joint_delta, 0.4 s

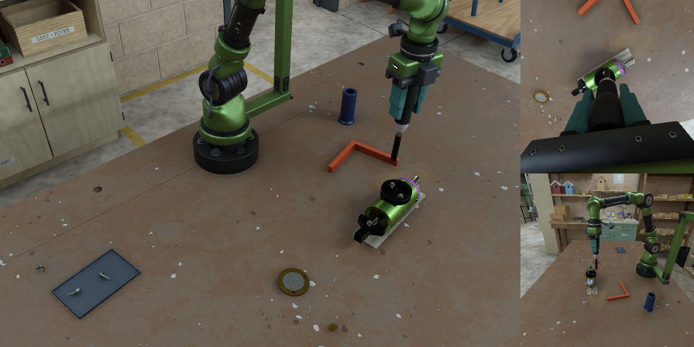R joints -12 17 16 83 -35 97 11, 385 174 265, 0 -1 -100, 22 98 -1, 38. Camera 884 -635 871, -58 49 -65, 65 76 0

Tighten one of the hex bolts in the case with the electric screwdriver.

R538530509522518433547490
